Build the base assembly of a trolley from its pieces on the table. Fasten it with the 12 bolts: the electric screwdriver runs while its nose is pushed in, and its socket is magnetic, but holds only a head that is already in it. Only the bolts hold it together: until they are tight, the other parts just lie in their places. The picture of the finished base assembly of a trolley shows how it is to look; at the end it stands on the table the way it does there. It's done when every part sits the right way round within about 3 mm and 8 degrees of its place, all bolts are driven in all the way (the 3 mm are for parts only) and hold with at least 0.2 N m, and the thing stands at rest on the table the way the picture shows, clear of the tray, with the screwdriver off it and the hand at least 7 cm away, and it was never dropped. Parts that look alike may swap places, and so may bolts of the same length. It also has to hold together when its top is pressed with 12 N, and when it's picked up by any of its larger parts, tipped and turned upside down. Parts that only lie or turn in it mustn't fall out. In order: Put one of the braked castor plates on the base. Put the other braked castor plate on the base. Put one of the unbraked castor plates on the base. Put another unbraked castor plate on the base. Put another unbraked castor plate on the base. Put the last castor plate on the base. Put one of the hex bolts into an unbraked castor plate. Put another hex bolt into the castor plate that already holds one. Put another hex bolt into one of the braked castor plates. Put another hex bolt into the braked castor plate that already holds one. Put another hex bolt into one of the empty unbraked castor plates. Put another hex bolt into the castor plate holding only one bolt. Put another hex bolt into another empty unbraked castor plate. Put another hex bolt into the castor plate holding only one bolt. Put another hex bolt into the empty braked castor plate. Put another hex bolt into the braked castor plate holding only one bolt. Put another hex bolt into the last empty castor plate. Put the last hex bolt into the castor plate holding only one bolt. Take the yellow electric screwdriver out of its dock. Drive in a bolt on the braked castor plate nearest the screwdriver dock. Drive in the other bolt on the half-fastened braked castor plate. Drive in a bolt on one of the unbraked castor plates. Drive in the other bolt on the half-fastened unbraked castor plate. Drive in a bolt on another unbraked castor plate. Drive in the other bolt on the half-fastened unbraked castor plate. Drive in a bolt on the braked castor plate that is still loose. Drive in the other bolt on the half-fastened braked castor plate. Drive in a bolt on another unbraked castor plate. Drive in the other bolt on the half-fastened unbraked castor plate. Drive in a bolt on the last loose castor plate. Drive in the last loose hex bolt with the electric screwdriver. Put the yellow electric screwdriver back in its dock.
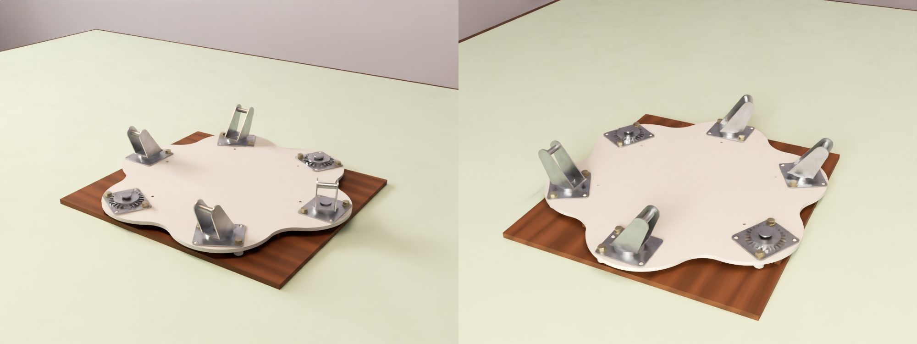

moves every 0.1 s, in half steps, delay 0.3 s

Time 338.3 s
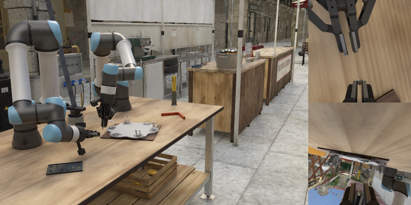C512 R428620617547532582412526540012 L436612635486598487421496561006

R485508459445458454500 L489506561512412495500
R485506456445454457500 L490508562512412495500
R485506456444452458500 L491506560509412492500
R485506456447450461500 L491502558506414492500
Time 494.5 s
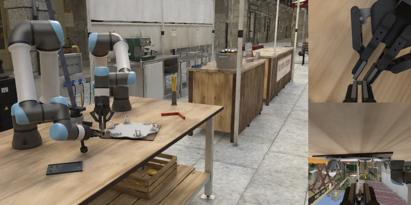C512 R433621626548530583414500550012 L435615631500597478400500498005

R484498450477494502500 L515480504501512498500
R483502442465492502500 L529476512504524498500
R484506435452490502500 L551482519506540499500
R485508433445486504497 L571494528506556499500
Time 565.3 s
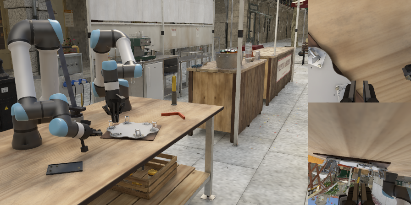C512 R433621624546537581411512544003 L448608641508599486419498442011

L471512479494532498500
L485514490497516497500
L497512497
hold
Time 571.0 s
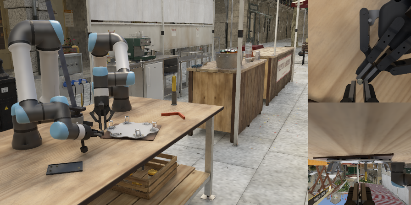C512 R434621626548532582414500550003 L435615631503598478401500487011

hold
hold
L500500500500500500489
hold
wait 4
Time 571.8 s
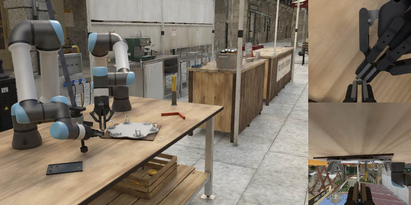C512 R434621626548532582414500551003 L435615631503598478401500487006

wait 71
R499500502500498500514
R499500502500500500506
R500500500500500500500
hold
hold
hold
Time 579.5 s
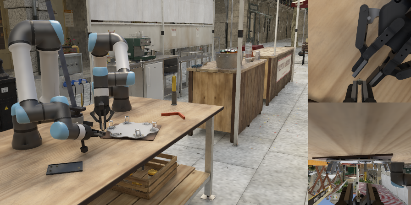C512 R434621626548532582414500550019 L435615631503598478401500487006

hold
hold
hold
R498498496
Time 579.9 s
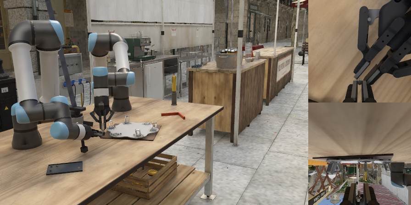C512 R434621626547532582413500550012 L435615631503598478401500487006

R495496491 L500498500
R490494484495498496500 L502494501
R488494477489494491500 L503488503499496502500
R488494467480488481500 L512486507502484504500
R486496460466482469500 L523486514504468508500
R486500460455474460500 L537490521505450512500
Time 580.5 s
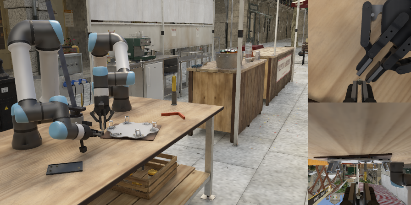C512 R432620624547533582413501550012 L435615631503598478401500487006

R488504461449466455497 L549496528508434515500
R491506461445462454500 L557504535510424516500
R493506458443458453500 L557504537510418513500
R495506459446454455500 L557502537511418512500
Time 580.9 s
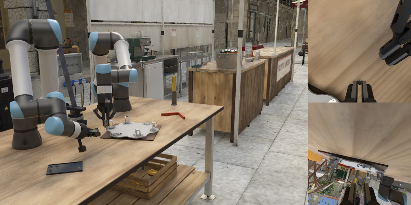C512 R429620616545542579411531534012 L440612634503598480407495464006

R495506459448452456500 L560502537512416510500
R495504459448450459500 L561506536512416510500
R493504458450446461500 L563506537512416507500
R494502461451444465500 L561506536512418505500
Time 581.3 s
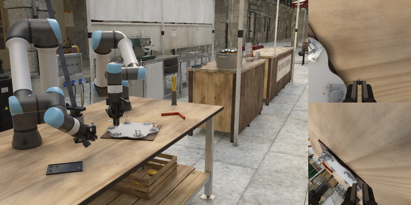C512 R427621607539559571426565486008 L453613642501599489445491417006

R492502462453442466500 L560504534513416503500
R492504462454438467500 L560504537513416500500
R491506461455436470500 L562504538514416499500
R491504461456434474500 L562504538514416499500
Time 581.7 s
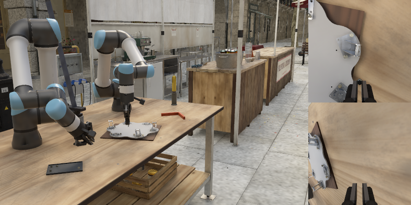C512 R426622598532574560463568436008 L467614650499600498507498400006

R492504460458432475500 L563504537514416496500
R493504458460430480500 L561504536514416493500
R495504459462428484500 L558502533515418492500
R493506458463424485500 L558504533515418492500
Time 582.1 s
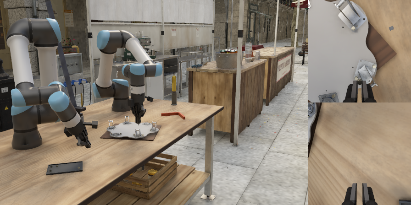C512 R424623590524585546515544411008 L481615658497600507566507425006

R492506457468426489500 L554508532516422490500
R492504457468424492500 L549514528513430490500
R493504458468422494500 L539522522510446491500
R494506461471424497500 L526532516508466494500
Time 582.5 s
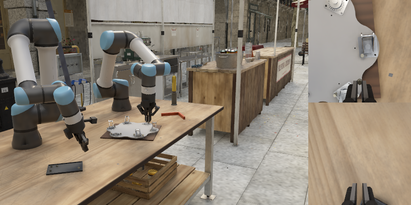C512 R422624580515594531566514426008 L494616665496599515597507479006

R492508462474426500500 L514538509504482495500
R494512466479434503500 L506534502
R498516475483450504500 L502524501
R500516484489466504500 L502512501500500500500
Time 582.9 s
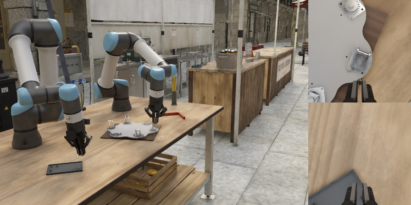C512 R420625571506599516597498474008 L503620670494597522598501521006

R498516493493482502500
R498510499
hold
hold
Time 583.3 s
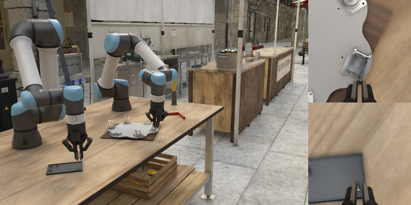C512 R419628565499600505599500514008 L504626671495597522597500524006

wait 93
R500502500
R500504500 L498504499
R500508500500498500500 L497508500
R499514502 L497512500
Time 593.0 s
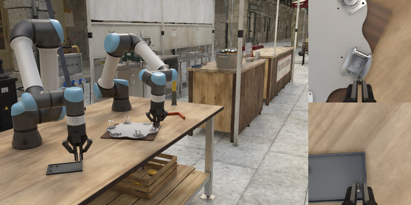C512 R419629565499600503599500516008 L504626671494597522597500524006

R497520500 L500512500
R498520499 L501510498
R498516499 L501506498
R498510499 L500506500
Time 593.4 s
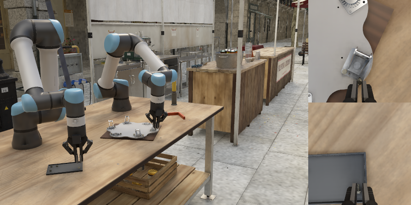C512 R419631565499600503598500517008 L503627671494597522597500524006

R496506499 L500506500
R493504499 L500506500
R491502498
R491502498
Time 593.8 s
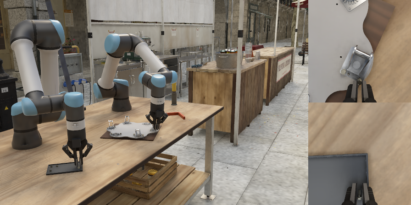C512 R419634565499600503598500517008 L503629671494597522597500524006

hold
R499502502
R502504501
hold
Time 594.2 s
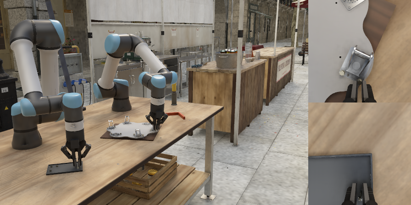C512 R417635564499600503598500517008 L503630671494597522597500524006

hold
hold
hold
hold
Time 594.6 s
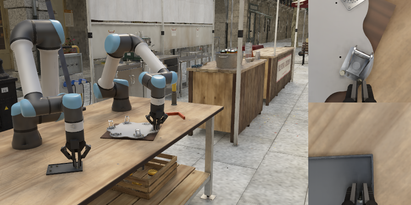C512 R417635564499600503598500517008 L503630671495597522597500524006

hold
hold
R500500500500500500492
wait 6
R500496500
R499492502
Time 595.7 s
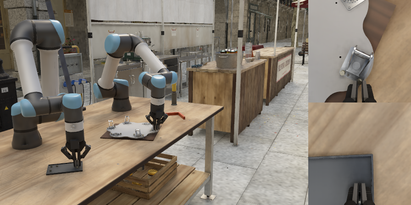C512 R417635564499600503598500517003 L503630671494597522597500524006

R499486502
R500478500
R501476498
R500480500
R500490500
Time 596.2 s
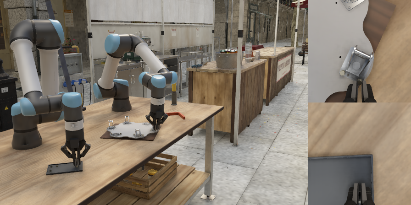C512 R417634565499600503598500517003 L503630671494597522597500524006

hold
hold
hold
hold
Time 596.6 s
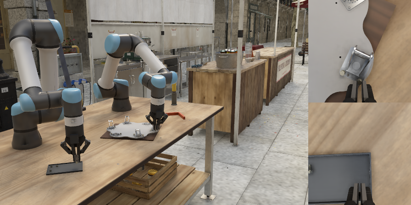C512 R417630565499600503598500517003 L503630671494597522597500524006

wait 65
R499496502501502498500
R500492503503506500500 L500502500
R504490511507520498500 L499502502
R506488521513536497500 L500504503
R508490530518552497500
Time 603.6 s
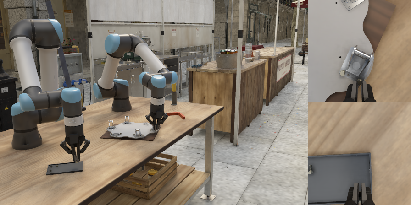C512 R417629565500600504599500516003 L503630671495597522597500524006

R511492537523568498500 L500504500
R509494542526574500500
R510494545530576502500
R508496546532576506500 L502502501
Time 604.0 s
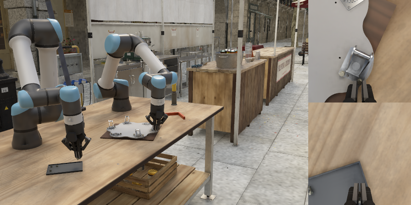C512 R418627570504599513599498484003 L503630671494597522597500524006

R508498543534576510500 L502502501500500500514
R509498542537572512500 L502502501500500500506
R514496543538570514500
R515496544539570519500
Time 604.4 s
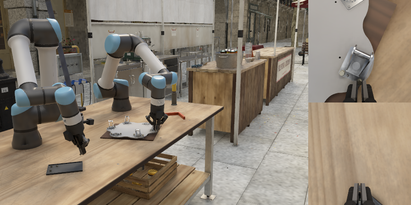C512 R421626580514595529573510432003 L504630671494597522597500525007

R514496546542570522500
R511498546543568523500 L500496497
R511498546544564526500 L499488494
R511498546545562530500 L499476494
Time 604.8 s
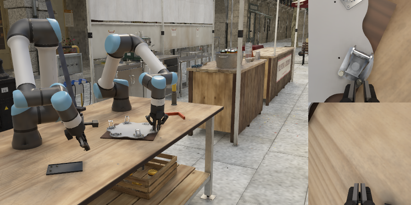C512 R424625590523586545526539412003 L504631671494597522597500524012

R511496543548560532500 L502464494
R511496540550556534500 L499458489499506502500
R509494542552554538500 L492456485497516503500
R508494543550550539500 L477464481493534505500
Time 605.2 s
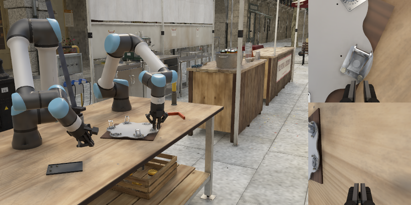C512 R426624600532575558474566429003 L504627670494597522597500524012

R508496543552548541500 L462474476491552508500
R510498545555546543500 L451484472490566509500
R510496545555542543500 L444488467487574510500
R508496546555538546500 L441488464484580510500
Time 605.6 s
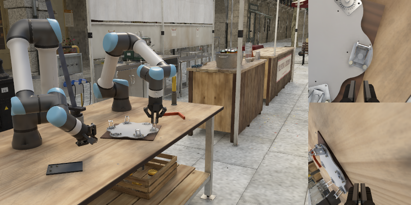C512 R429623609539560570433571477003 L500618666495598519600504505012

R511496546558534549500 L441488464485582508500
R511496540555528546500 L442488467486582507500
R507498535549524541500 L439488467488584505500
R505498525537518534500 L439488467487582503500
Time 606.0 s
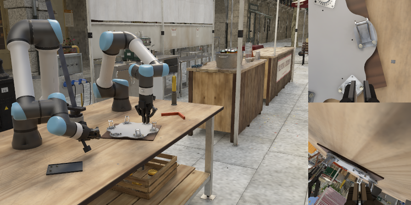C512 R431623619545543579413542526003 L488616659497599511586508449012

R503496518525512520500 L437490466486582501500
R499498510514506512500 L439488467487582500500
R500500503 L442486470488582498500
L439486470487584497500
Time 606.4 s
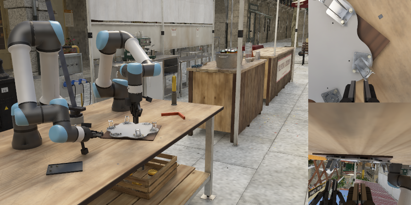C512 R433622626548528583413504549003 L474613652499600503538503408012

L438490469487584494500
L437490466488582493500
L440488463489582491500
L440488463489582488500
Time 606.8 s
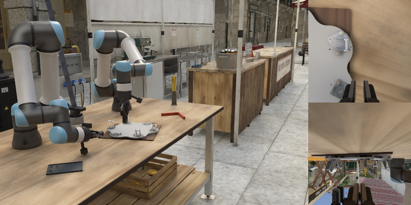C512 R433622627548526583414500550003 L461610645500600494476494403012

L440488466490580487500
L440492469490578487500
L443496471490574487500
L454504477492560488500
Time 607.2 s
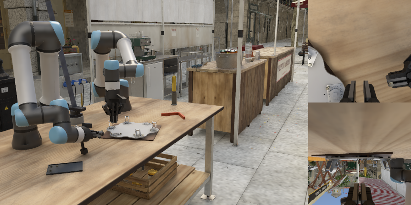C512 R433622627548526583414500550003 L447608638501599486423492437012

L467510483495544491500
L482516490497524495500
L493514496497510497500
L500510500
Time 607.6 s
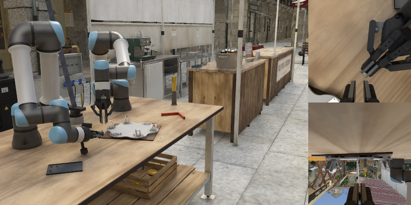C512 R433622627548526583414500550003 L436608632502598479402498483012

hold
hold
hold
hold
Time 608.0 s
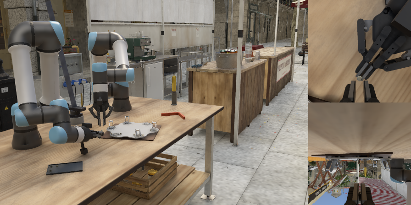C512 R433622627548526583414500550003 L434610631502597477400500491012

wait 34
L500504500
L502510501
L499516502
L499518502
L499516502
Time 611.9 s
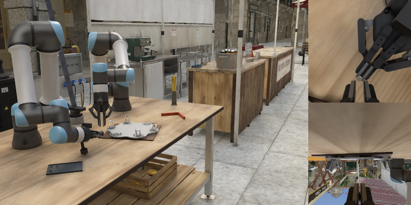C512 R433622627548526583414500550003 L434611631502597477400500490012

L500512500
L500508500
L500506500
hold
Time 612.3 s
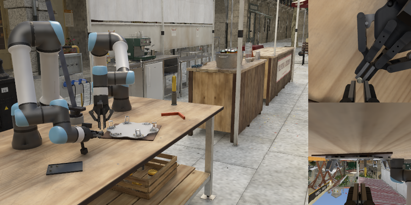C512 R433622627548526583414500550003 L434614632502597477400500490012

hold
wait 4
L500500500500500500488
hold
hold
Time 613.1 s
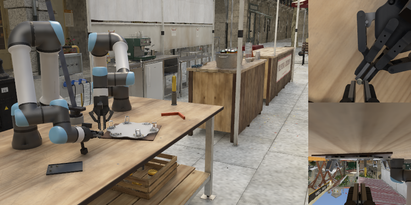C512 R433622627548526583414500550003 L434615631502597477400500490012

hold
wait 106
R500500500500500500514
R500500500500500500506
hold
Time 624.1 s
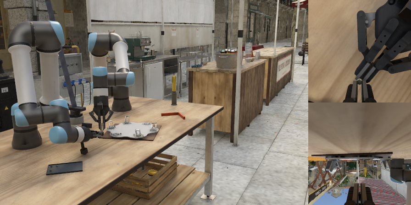C512 R433622627548526583414500550003 L434615631502597477400500490006

hold
hold
R498498496
R495496491 L500498500
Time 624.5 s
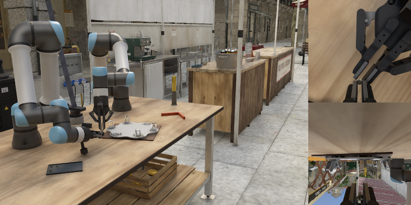C512 R433622627548527583414500550013 L434615631502597477400500490006

R490494484495498496500 L503494503
R485494477489496491500 L505490507502496501500
R480496471480490481500 L512488520502488501500
R477498462466482469500 L522490536502480501500
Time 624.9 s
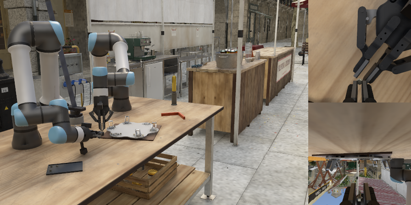C512 R432621626549526583414500550012 L434615631502597477400500490006

R476500460454476459500 L534498557504470501500
R477504462447470454497 L544508576506458502500
R477506462446464452500 L547512584506452502500
R477504462444460451500 L545512584506452502500
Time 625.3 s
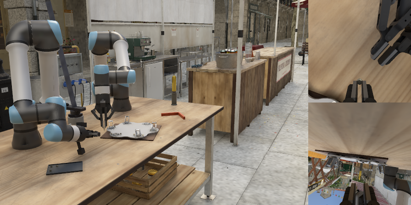C512 R428620619547533582412520542012 L437613636503598478402499482006

R477502462443458453500 L542512584507450501500
R475504464446456455500 L542508587506450499500
R474506463448450456500 L548508589504450498500
R477506462448448459500 L550508586503450500500
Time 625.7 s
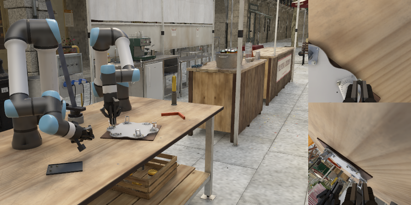C512 R423621611542550576421561503008 L447615653508598483413498450006

R475506461450446461500 L553510586503450500500
R474508463453444463500 L553510583503450497500
R473506464453440466500 L553514586502450494500
R473504464453436469500 L552516588501450496500
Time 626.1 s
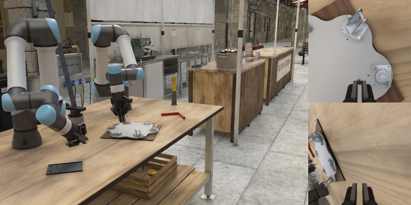C512 R417622602535566567453574451008 L458617672513599489439499421006

R473504464456434471500 L549520588501452496500
R474504463458432473500 L546522585501452493500
R475504464460430477500 L539520574501458493500
R475506464463430479500 L531520557501468496500
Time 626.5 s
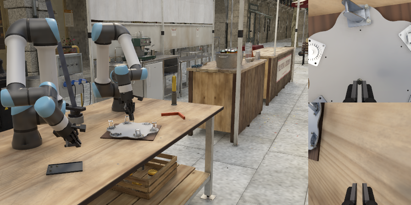C512 R411623594527579555502556417008 L469620691518598495472500404006

R474506463463426482500 L520516535500480497500
R472504461466426485500 L513512516500490497500
R472502461466424487500 L506508505
R472502461468424492500
